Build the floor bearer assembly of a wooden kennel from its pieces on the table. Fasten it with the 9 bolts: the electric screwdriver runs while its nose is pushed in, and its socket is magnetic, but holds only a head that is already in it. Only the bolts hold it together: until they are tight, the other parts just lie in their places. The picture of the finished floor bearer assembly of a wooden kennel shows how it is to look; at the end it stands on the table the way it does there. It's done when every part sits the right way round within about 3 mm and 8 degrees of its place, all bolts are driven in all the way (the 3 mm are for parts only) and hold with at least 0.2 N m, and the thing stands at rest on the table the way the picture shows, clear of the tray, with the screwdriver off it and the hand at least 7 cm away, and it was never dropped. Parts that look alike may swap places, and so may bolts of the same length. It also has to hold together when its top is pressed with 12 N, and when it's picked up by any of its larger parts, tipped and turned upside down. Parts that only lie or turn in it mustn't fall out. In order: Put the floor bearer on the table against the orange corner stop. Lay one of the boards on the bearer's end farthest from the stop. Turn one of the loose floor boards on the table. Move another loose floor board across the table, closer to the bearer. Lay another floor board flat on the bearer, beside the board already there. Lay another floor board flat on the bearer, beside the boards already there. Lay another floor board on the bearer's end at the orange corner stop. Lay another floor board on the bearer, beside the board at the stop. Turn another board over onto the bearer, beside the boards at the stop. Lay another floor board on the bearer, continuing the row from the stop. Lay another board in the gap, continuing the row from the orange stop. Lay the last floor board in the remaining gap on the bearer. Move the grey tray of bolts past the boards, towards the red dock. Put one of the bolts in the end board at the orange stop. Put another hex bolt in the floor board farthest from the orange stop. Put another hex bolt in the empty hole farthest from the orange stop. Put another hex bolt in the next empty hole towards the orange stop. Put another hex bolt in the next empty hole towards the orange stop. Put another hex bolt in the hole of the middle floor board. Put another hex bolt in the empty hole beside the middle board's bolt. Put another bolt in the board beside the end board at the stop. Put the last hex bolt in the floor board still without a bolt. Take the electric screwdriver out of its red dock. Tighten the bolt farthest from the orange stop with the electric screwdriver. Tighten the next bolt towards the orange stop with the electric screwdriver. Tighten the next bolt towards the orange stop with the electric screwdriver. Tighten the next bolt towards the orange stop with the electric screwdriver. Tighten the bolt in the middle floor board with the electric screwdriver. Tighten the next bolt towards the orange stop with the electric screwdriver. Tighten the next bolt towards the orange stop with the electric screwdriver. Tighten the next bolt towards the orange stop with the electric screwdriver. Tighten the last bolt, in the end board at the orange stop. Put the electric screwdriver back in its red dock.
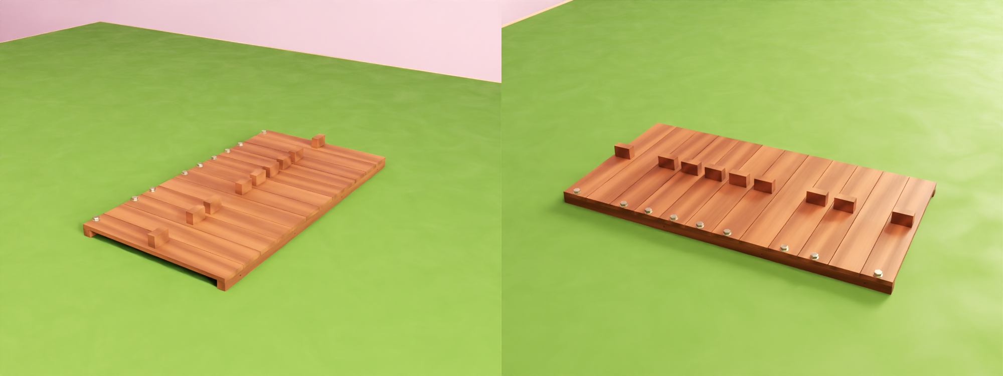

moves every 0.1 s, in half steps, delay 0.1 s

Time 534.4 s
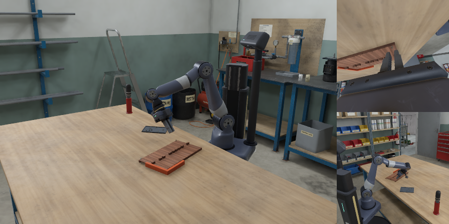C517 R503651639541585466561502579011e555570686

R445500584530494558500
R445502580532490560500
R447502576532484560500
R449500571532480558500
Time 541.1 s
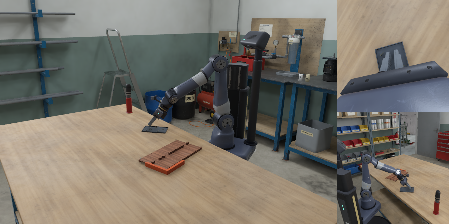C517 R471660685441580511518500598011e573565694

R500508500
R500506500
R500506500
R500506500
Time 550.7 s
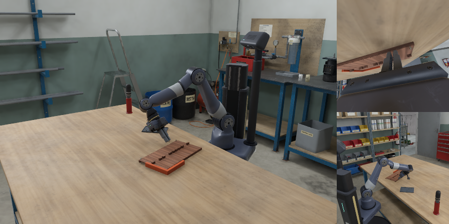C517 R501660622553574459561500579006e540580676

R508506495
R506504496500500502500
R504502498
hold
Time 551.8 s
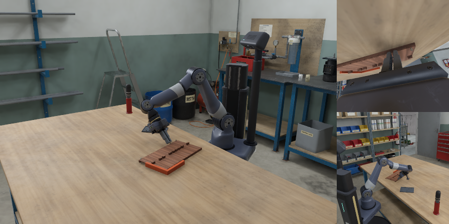C517 R502661621553575459561500579006e540580676

hold
R500500502
hold
R500502500
R500502500
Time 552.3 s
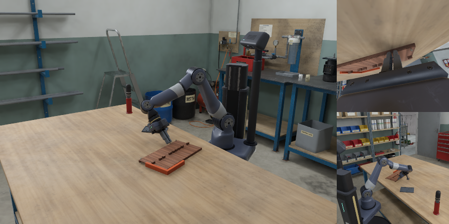C517 R502662621553574459561500579006e540580676

R500502500
hold
hold
R502502500
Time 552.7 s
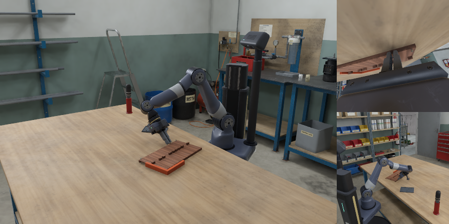C517 R502662621553574459561500579006e540580676

hold
hold
hold
hold
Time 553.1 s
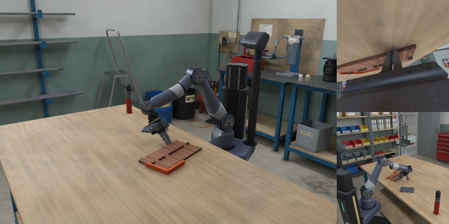C517 R502662621553574459561500579006e540580676

hold
hold
hold
hold
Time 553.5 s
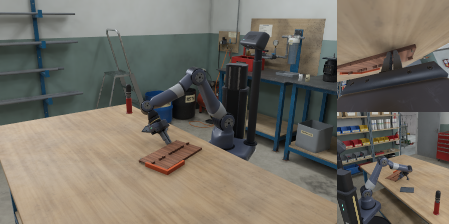C517 R502662621553575459561500579006e540580676

hold
hold
hold
hold
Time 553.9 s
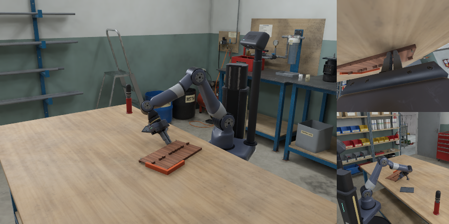C517 R502662621553575459561500579006e540580676

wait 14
R500500502
R500502502
hold
R502500500500500500505
hold
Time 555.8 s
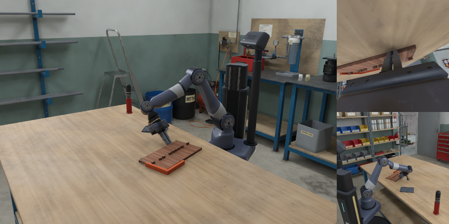C517 R502663621553574459561500579006e540580675

hold
R500500502
hold
R500496500
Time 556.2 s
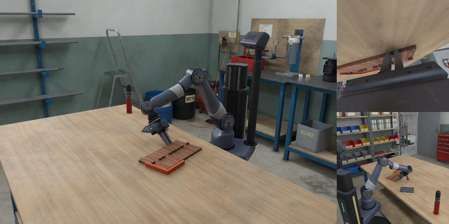C517 R502663621553574459561500579011e540580676

R500492500
R498486502
R496480502
R494478502
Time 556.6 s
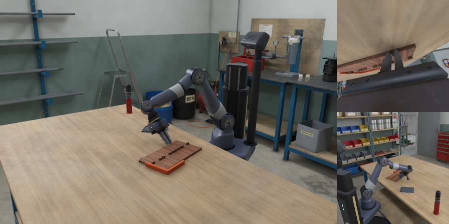C517 R501661621553575459561500579011e540580676

R494478500
R496482500
R498488500
hold
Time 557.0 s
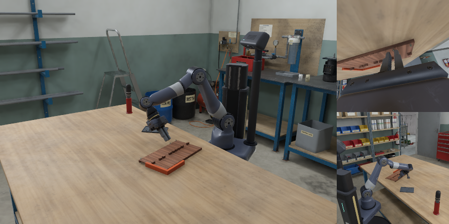C517 R500657621553575459561500579011e540580676

hold
hold
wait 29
R500492502
R501476508498500502500
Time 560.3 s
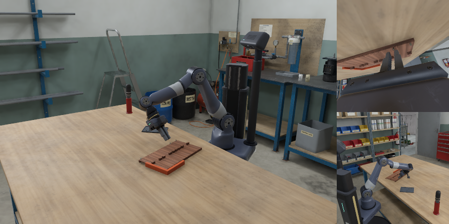C517 R500657621553574459561500579011e541580676

R499464522497498508500
R495470544490492529500
R486482561485486549500
R482490563486482557500
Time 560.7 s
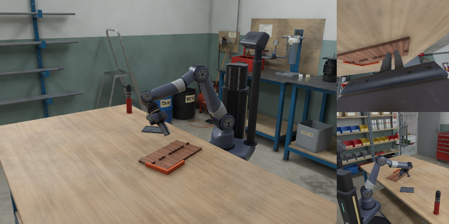C517 R499651628543579457557514581011e550573683

R478496564490478561500
R478498562494476563500
R480498559500474562500
R482498559506472562500
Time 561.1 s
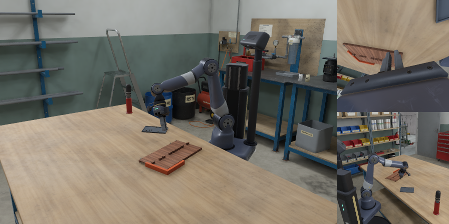C517 R494650642511589455529540587011e566567691

R484500555510472559500
R484500557514472559500
R482498559520472557500
R482496563526472556500
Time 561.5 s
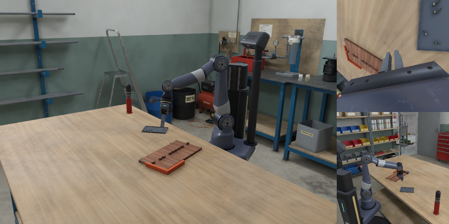C517 R490650655478590461491538592011e580564695

R482498561525474552500
R484498557525476544500
R487500551524482534500
R492502537518488525500
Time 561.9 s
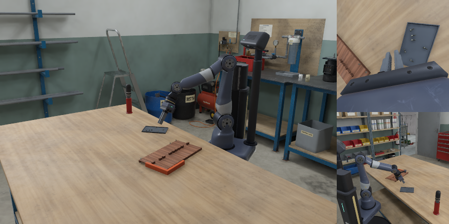C517 R487650668453583471463511592011e590564697

R496504524513492517500
R497504510507496508500
hold
R500500500
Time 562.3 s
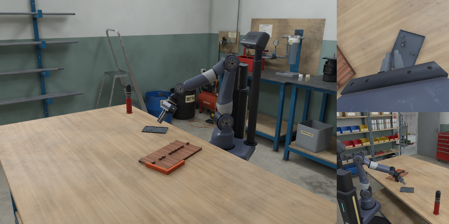C517 R486650672445580474458500591011e591564697

hold
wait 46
R498508500
R496518498
R494524496
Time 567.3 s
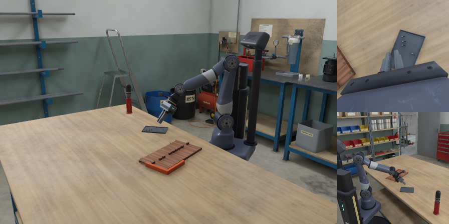C517 R486652672446580475458500591011e590564697

R494526494
R496526496
R498526498
R500520498500498500500
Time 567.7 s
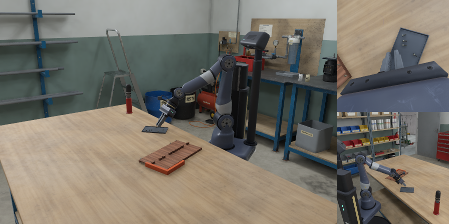C517 R484657671446580475458500591011e585564696

R498516498
R498512500
R498510500
R500508500
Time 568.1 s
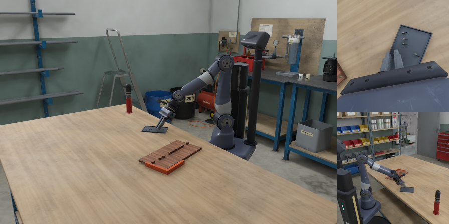C517 R484661671446580474457500590011e583564696

R500508500
R500506500
R500506502
hold
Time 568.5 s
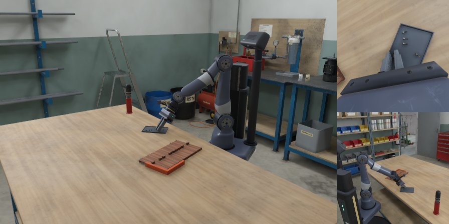C517 R484662671446580474457500590011e582564696

R500502500
R498502500
hold
hold
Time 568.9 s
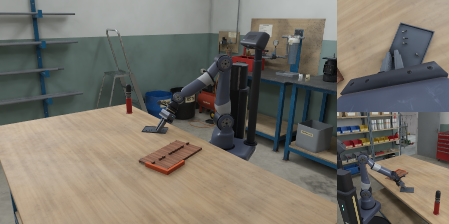C517 R484663671446580474457500590011e581564696

R500500500500500500497
hold
R502500500500500500497
hold
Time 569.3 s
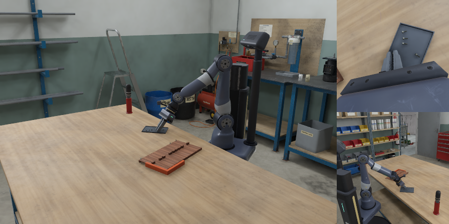C517 R484663671446580474457500590007e581564696

hold
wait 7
R498498500
R498482500
R500462498498502496500
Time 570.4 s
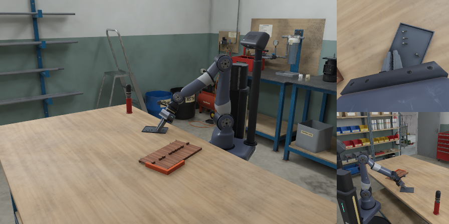C517 R484662671446580474457500590006e582564696

R505450480485510483500
R509446457472518466500
R512460439467524452500
R515480427466528444500
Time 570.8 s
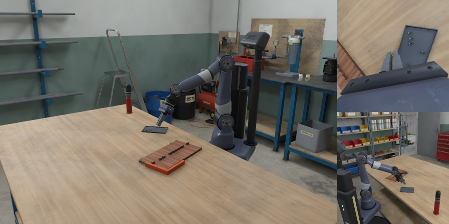C517 R486651663461585466472525593006e583564696

R515492423472528442500
R513492423476526439500
R513494425482528435500
R515496427488528433500
